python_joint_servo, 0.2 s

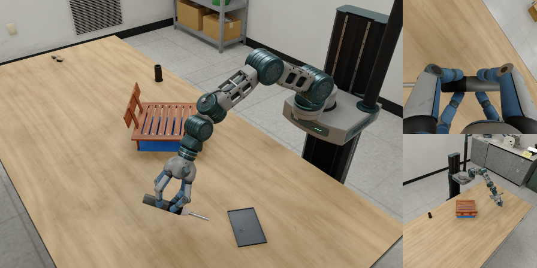R joints -18 30 54 73 -15 16 80, 853 -6 868, 62 11 -78, 12 -99 -5, 41, tips 0 -31 156, 32 0 156, 0 30 156, -30 0 156. Torso joints 575. Base. Camera 1289 658 1746, -52 -60 -61, -75 66 0
arm.servo_j([-0.310, 0.528, 0.934, 1.279, -0.255, 0.279, 1.401])
arm.gripper.move(0.041)
arm.move_thumb(0.000, -0.031, 0.156)
arm.move_index(0.032, 0.000, 0.156)
arm.move_middle(0.000, 0.030, 0.156)
arm.move_ring(-0.030, 0.000, 0.156)
torso.move(0.575)
base.move(0.000, 0.000, 0.000)

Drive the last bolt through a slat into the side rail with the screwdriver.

arm.servo_j([-0.278, 0.490, 0.960, 1.270, -0.410, 0.322, 1.386])
arm.gripper.move(0.026)
arm.move_thumb(-0.002, -0.004, 0.143)
arm.move_index(0.006, -0.012, 0.144)
arm.move_middle(-0.012, 0.003, 0.142)
arm.move_ring(0.009, -0.010, 0.131)
